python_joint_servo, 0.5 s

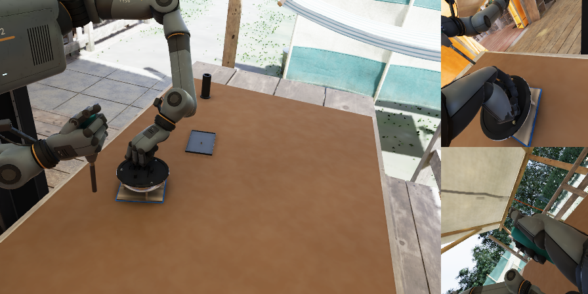R joints 6 58 -31 122 35 23 111, 517 -105 1084, -2 95 32, 98 -4 17, 0, tips 69 94 78, 24 36 85, 6 25 70, -12 22 63. L joints 89 54 -121 91 -17 42 75, 478 60 824, -7 -5 -100, 27 96 -6, 0, tips 17 -38 107, 24 -53 109, 6 -44 66, -13 -42 59. Torso joints 616. Base. Camera 1046 -616 1478, -35 76 -55, 87 48 10
right.servo_j([0.099, 1.014, -0.541, 2.136, 0.605, 0.410, 1.934])
right.gripper.move(0.000)
right.move_thumb(0.069, 0.094, 0.078)
right.move_index(0.024, 0.036, 0.085)
right.move_middle(0.006, 0.025, 0.070)
right.move_ring(-0.012, 0.022, 0.063)
left.servo_j([1.561, 0.947, -2.116, 1.586, -0.288, 0.735, 1.314])
left.gripper.move(0.000)
left.move_thumb(0.017, -0.038, 0.107)
left.move_index(0.024, -0.053, 0.109)
left.move_middle(0.006, -0.044, 0.066)
left.move_ring(-0.013, -0.042, 0.059)
torso.move(0.616)
base.move(0.000, 0.000, 0.000)

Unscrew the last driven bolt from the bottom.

right.servo_j([0.098, 1.017, -0.539, 2.140, 0.604, 0.403, 1.934])
right.move_thumb(0.066, 0.095, 0.079)
right.move_index(0.024, 0.034, 0.079)
right.move_middle(0.006, 0.026, 0.065)
right.move_ring(-0.012, 0.024, 0.057)
left.servo_j([1.556, 0.954, -2.110, 1.590, -0.286, 0.734, 1.307])
left.move_thumb(0.018, -0.040, 0.106)
left.move_index(0.024, -0.049, 0.107)
left.move_middle(0.006, -0.044, 0.067)
